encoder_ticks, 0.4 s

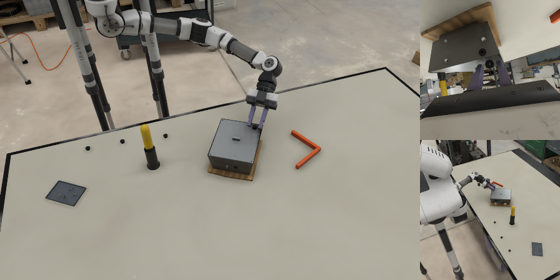R joints -93 73 85 68 55 69 77, 709 414 109, 63 -52 -57, 64 77 0, 30. Torso joints 646. Base. Camera 1526 21 954, -67 18 -72, 30 95 -4
993,2876,3019,2817,2670,2830,2929,30,646,0,0,2048

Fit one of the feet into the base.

1006,2944,3063,2851,2724,2819,2849,30,646,0,0,2048
